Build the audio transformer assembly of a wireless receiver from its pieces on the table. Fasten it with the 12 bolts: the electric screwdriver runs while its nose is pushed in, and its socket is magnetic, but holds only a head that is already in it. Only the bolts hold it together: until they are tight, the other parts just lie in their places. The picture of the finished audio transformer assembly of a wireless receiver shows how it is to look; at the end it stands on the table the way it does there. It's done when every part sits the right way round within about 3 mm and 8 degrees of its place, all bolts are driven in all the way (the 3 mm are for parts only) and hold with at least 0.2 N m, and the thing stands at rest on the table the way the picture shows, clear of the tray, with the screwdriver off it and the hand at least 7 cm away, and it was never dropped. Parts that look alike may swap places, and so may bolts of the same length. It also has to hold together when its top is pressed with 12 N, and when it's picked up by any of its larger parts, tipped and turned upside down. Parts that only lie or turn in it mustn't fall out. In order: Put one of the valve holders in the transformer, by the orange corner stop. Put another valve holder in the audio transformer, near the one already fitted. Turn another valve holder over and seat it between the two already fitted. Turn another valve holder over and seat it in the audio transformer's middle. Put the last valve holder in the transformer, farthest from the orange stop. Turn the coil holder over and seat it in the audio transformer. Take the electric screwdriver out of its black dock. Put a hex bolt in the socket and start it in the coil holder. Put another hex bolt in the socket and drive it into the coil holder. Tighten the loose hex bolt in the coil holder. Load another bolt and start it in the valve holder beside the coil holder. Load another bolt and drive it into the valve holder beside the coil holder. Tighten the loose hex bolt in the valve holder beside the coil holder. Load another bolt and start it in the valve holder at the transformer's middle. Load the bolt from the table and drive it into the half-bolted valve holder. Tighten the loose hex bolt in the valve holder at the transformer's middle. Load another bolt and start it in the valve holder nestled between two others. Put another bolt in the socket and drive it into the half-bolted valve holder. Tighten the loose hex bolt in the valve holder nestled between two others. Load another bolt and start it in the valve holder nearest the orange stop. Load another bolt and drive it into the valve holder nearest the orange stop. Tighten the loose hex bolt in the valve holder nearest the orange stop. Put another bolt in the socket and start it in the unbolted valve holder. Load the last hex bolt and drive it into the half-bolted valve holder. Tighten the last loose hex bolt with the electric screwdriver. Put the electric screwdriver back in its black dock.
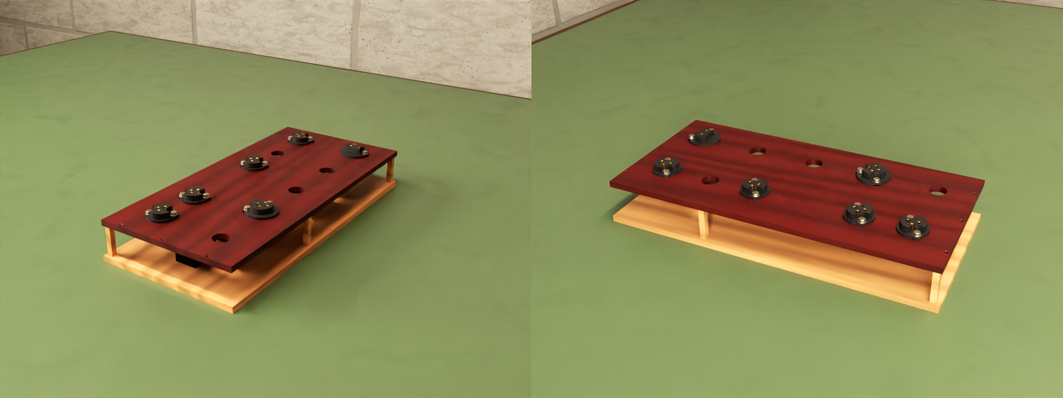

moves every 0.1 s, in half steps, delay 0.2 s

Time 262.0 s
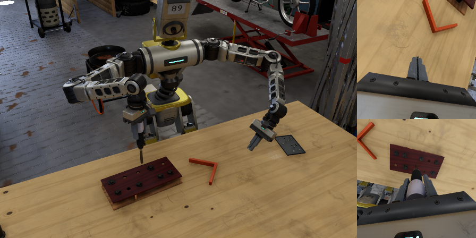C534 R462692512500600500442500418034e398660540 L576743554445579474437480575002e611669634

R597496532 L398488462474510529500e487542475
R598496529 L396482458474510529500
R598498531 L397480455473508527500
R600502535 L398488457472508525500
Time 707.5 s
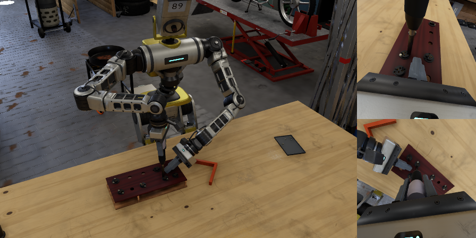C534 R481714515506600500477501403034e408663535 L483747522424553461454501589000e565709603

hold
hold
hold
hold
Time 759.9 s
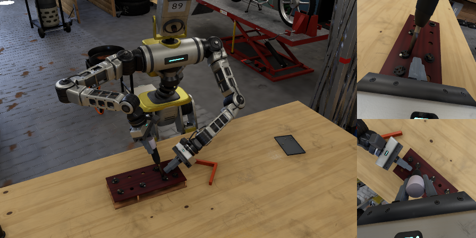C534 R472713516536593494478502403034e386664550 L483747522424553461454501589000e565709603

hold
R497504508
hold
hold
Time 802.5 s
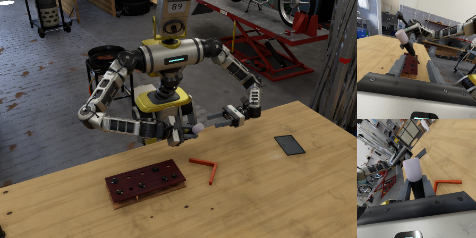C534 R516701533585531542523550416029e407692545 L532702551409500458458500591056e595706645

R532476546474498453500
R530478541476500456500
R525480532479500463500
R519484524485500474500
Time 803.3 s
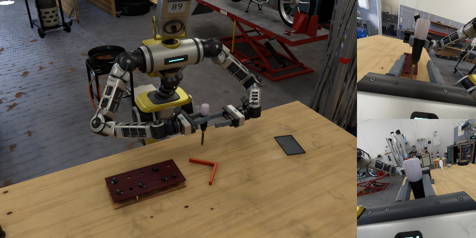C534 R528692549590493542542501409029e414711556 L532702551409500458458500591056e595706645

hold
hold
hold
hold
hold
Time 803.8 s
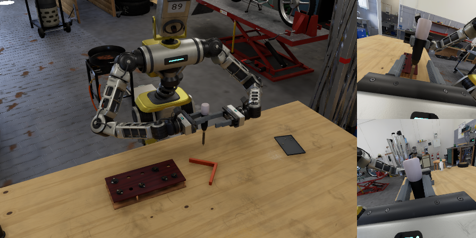C534 R528692549590492542542500409029e415711556 L532702551409500458458500591056e595706645

hold
hold
hold
hold
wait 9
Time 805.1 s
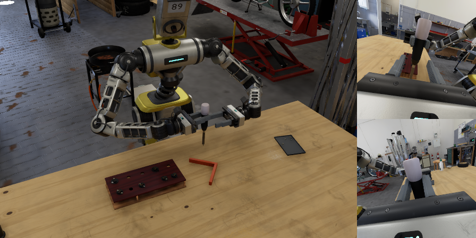C534 R528692549590493542542500409029e414711556 L532702551409500458458500591056e595706645

hold
hold
hold
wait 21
L495498498
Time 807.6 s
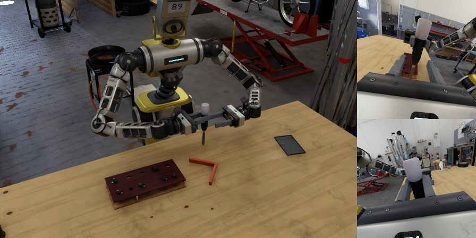C534 R528692549590492542542500409029e415711556 L532702551409500458458500591056e595706645

L488496495
L479496490
L474496488498500501500
L473496487
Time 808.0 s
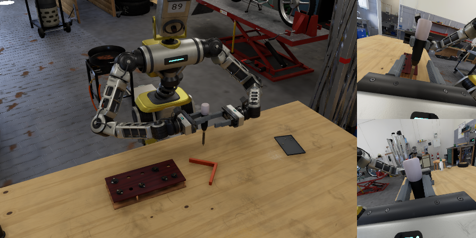C534 R528692549590493542542500409029e415711556 L531702551409500458458500591056e595707645

L473496487
L472500489
L475502490
L480500492
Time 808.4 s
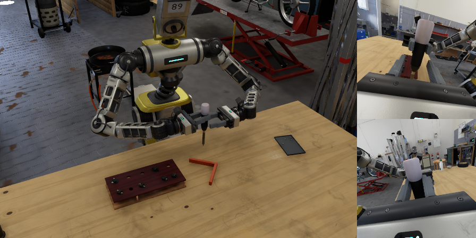C534 R528692549590493542542500409029e415711556 L526701548409500458458501591056e593708641

L488500495
L495500498
hold
hold
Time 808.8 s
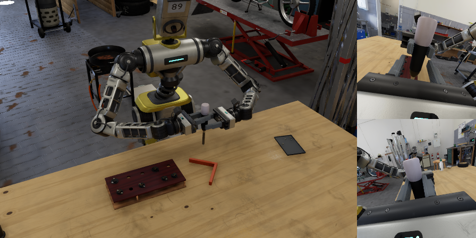C534 R528692549590492542542500409029e415711556 L521701546409500458458501591056e591709638

hold
hold
hold
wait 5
L500500500501500502460
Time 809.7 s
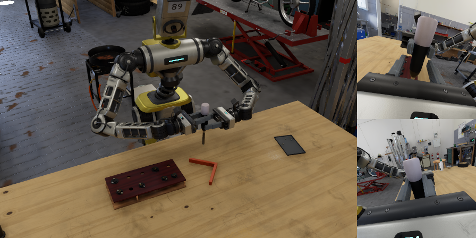C534 R528692549590492542542500409029e415711556 L521701546409500458458501591056e591709638

L500500500501500502460
L500500500500500500461
hold
hold
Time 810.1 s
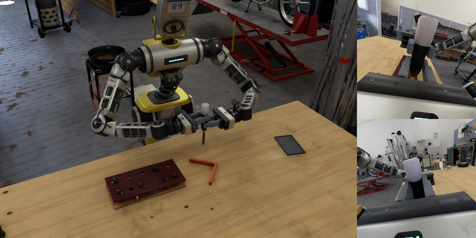C534 R528692549590493542542500409029e414711556 L521701546409499458458500591029e591709638

hold
hold
hold
hold
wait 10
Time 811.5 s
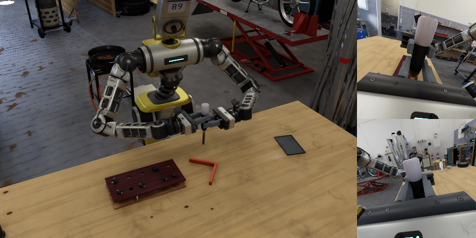C534 R528692549590492542542500409029e415711556 L521701546409499458458500591029e591709638

R500500500500500500521
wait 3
R497502499
R495502498
R488502495
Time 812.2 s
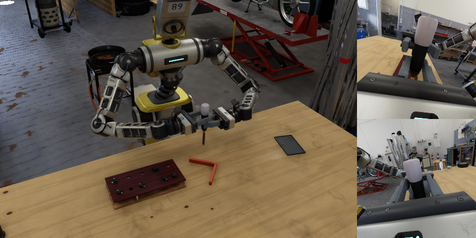C534 R528692549590492542542500409050e415711556 L521702546409499458458500591029e591709638

R480502492
R469504487
R455506478501500502500
R446512473501500506500
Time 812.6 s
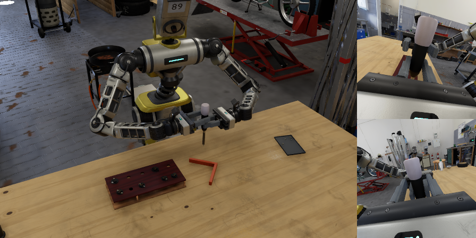C534 R526693548590492542542500409050e413711557 L521702546409499458458500591029e591709638

R444518470503500514500
R449524470504500525482
R456528471505500536500
R465534475506502544500
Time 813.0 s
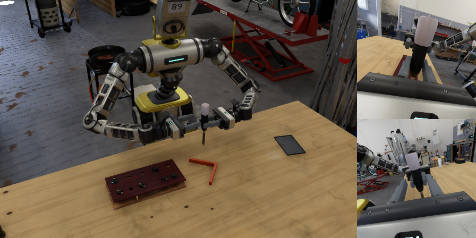C534 R515695543591497542542503409050e405707558 L521702546409499458458500591029e591709638

R472538476507504550500
R474540475506506553500
R475538472505510554500
R473538473505514554500
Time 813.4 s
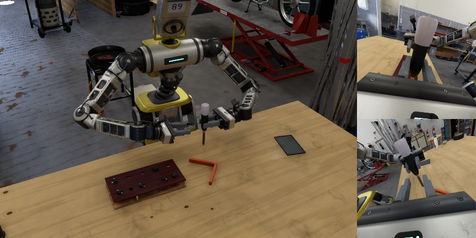C534 R507702537588523541537520409032e398697553 L521702546409499458458500591029e591709638

R471540474504516552500
R470542475504516552500
R470540475501518551500
R471538474500522549500
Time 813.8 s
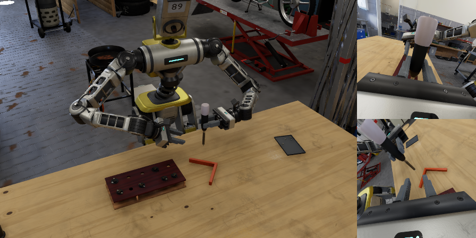C534 R501711531576555535517534408032e397687548 L521702546409499458458500591029e591709638

R471536474498524550500
R470536472497524551500e525478478
R470536471495524547500
R468534471492526547500
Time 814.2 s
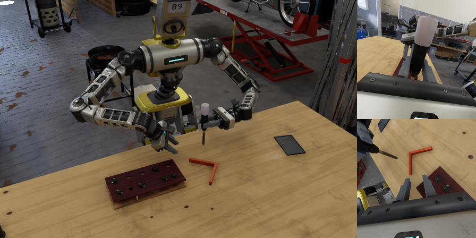C534 R494720525554580525489536407032e400683544 L521702546409499458458500591029e591709638

R469532473489528546500
R470534472488528544500
R474536475488526539500
R478540482488522530500
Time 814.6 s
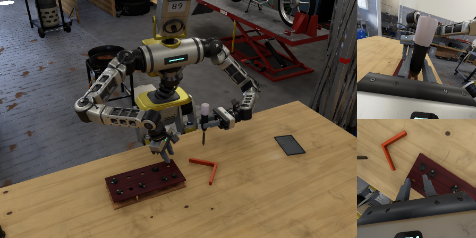C534 R487727519526596512460522411032e406680540 L521701546409499458458500591029e591709638

R482544487491516522500
R487546491494510514500
R495542498496504509500
R498534501
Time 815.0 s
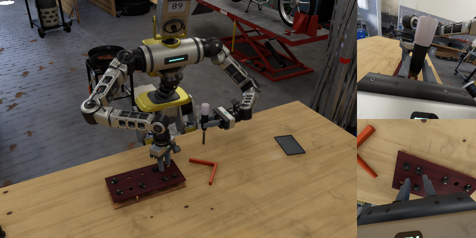C534 R483735514504600502443504418032e412681537 L521701546409499458458500591029e591709638

R499526503
R500516504
R501508502
hold
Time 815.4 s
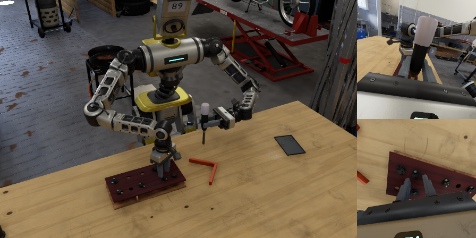C534 R482742513500600500441500419032e414683537 L521701546409499458458500591029e591709638

hold
hold
hold
hold
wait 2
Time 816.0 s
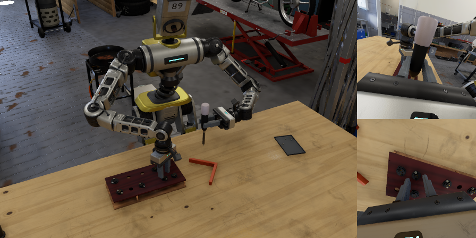C534 R482743513500600500441500419032e414683537 L521701546409499458458500591029e591709638

hold
hold
hold
hold
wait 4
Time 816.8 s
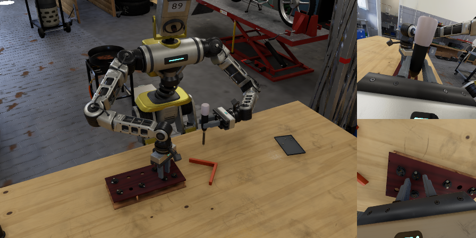C534 R482743513500600500441500419032e414684537 L521702546409499458458500591029e591709638

hold
hold
hold
hold
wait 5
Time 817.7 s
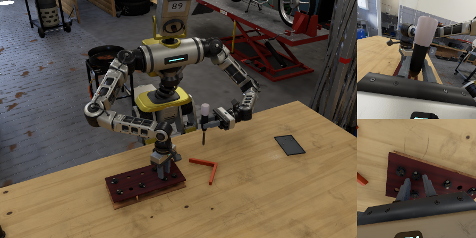C534 R482744513500600500441500419032e414684537 L521702546409499458458500591029e591709638

R499498503
hold
hold
hold
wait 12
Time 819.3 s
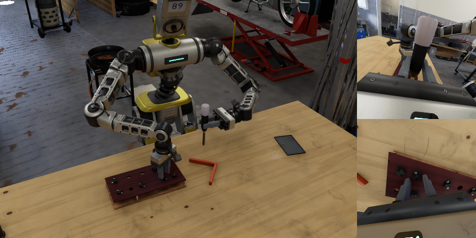C534 R482744513500600500441500419032e414684538 L521702546409499458458500591029e591709638

hold
hold
hold
hold
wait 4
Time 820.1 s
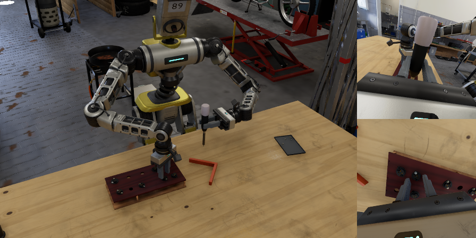C534 R482744513500600500441500419032e414684538 L521702546409499458458500591029e591709638

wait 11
L497494504
hold
hold
hold
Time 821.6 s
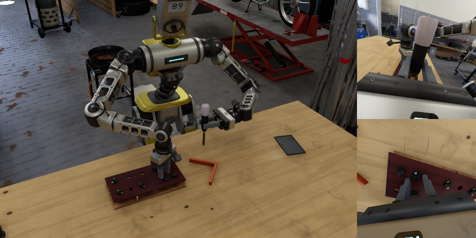C534 R482744513500600500441500419032e414684538 L521702546409499458458500591029e591709638

hold
hold
hold
hold
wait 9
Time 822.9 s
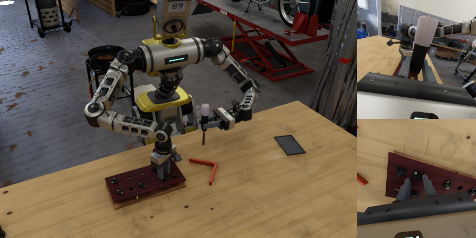C534 R482744513500600500441500419032e414684538 L521702546409499458458500591029e591709638

hold
hold
hold
hold
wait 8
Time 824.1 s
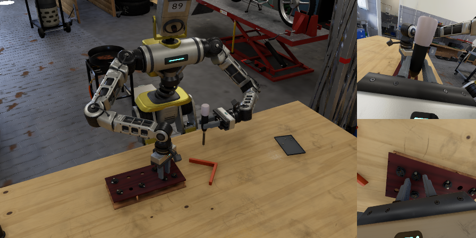C534 R482744513500600500441500419032e414684538 L521702546409499458458500591029e591709638

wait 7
R499500503500506500500
R499504503500514500500
R499510503500516500500
R500512504499514498500
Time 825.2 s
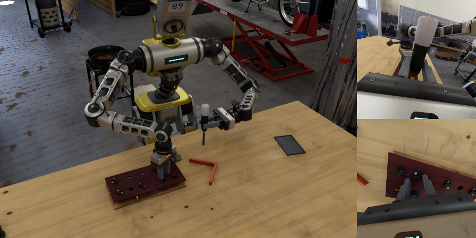C534 R482744513500600500440500420032e414684538 L521702546409499458458500591029e591709638

R500510504499508498500
R499506503
R499502503
hold
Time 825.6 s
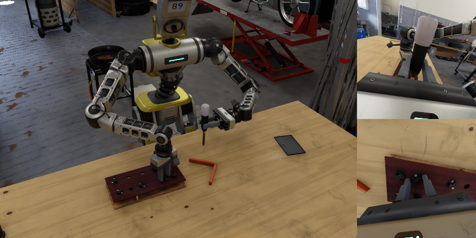C534 R483748513500600501432501426032e415685538 L521702546409499458458500591029e591709638

hold
hold
hold
hold
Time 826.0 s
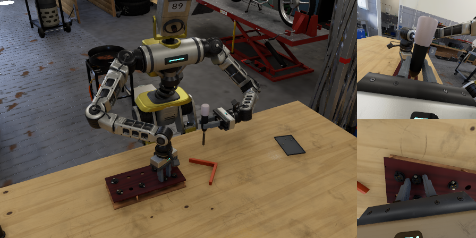C534 R483748513500600501432501426032e415686538 L521702546409499458458500591029e591709638

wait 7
R496494502
hold
hold
hold
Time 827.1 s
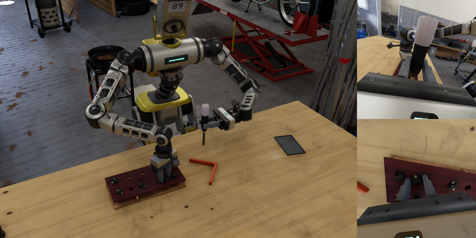C534 R483748513500600501432501426032e415686538 L521702546409499458458500591029e591709638

hold
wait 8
R499494503498500501484
hold
hold
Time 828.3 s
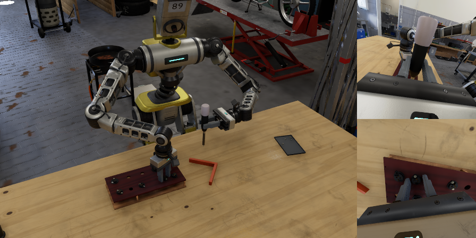C534 R482748513500600501432501426032e415686538 L521702546409499458458500591029e591709638

R497496504
hold
R497496504500500500494
hold
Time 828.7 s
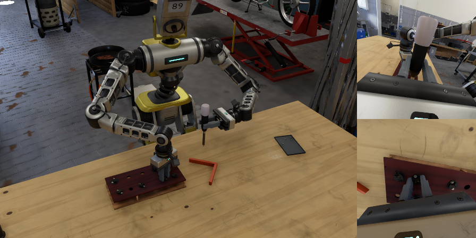C534 R482748513500600500432500426021e415686538 L521702546409499458458500591029e591709638

R497496504500498500500
R496498502500494500500
R498496501500492500500
R498496501500492500500
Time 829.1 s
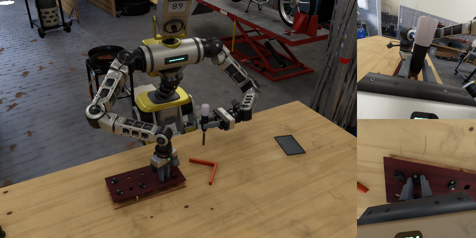C534 R482748513500600501433500426021e415686538 L521702546409499458458500591029e591709638

R496496502499490498500
R496496502499490498500
R499496503498492501500
R499496503498496501500
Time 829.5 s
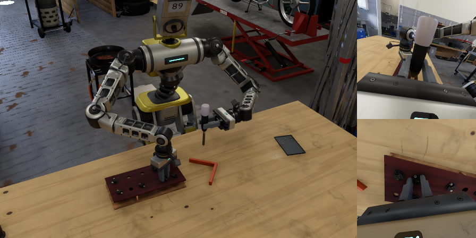C534 R482748513500600501438501422021e415685538 L521702546409499458458500591029e591709638

hold
hold
hold
hold
